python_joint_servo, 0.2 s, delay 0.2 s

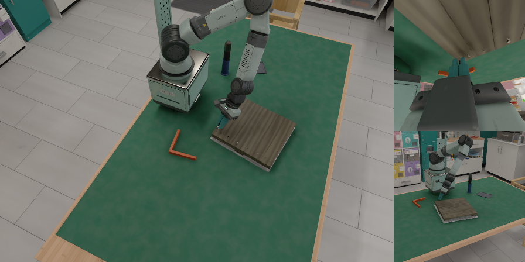R joints -30 56 -37 135 -140 -14 84, 268 -135 79, -22 -37 -90, 85 -52 0, 6. Camera 463 -848 1108, -23 51 -83, 91 41 0
arm.servo_j([-0.522, 0.970, -0.654, 2.359, -2.451, -0.251, 1.463])
arm.gripper.move(0.006)

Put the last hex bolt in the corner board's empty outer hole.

arm.servo_j([-0.504, 0.970, -0.643, 2.362, -2.448, -0.234, 1.452])
arm.gripper.move(0.000)
